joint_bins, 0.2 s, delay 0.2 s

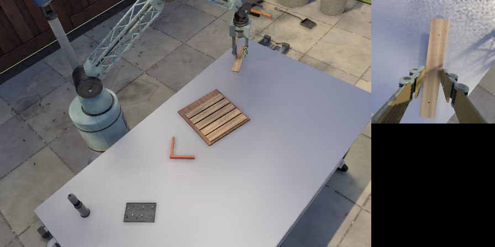R joints -2 50 77 0 54 131, 960 35 78, 0 -1 -100, -78 62 0, 41. Torso joints 10. Base. Camera 212 -1385 1404, 14 61 -78, 93 -35 -10

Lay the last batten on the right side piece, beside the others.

130 122 141 126 121 98 37 128 128 128 128
